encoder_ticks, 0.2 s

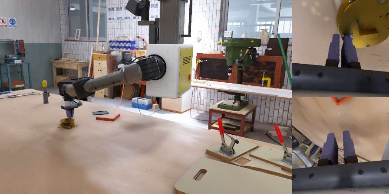R joints 51 60 -39 100 108 -92 54, 489 -324 265, -7 60 -80, -34 -77 -54, 14. L joints 71 10 -84 50 74 -80 19, 657 81 62, 1 0 -100, 37 93 1, 8. Torso joints 321. Base. Camera -440 1363 557, 39 -90 -22, -92 -40 1
2632,2733,1601,3182,3277,998,2657,14,2855,2159,1092,2619,2885,1142,2265,8,321,0,0,2048

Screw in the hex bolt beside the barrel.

2632,2733,1602,3182,3277,998,2657,14,2847,2161,1114,2614,2866,1131,2471,9,321,0,0,2048
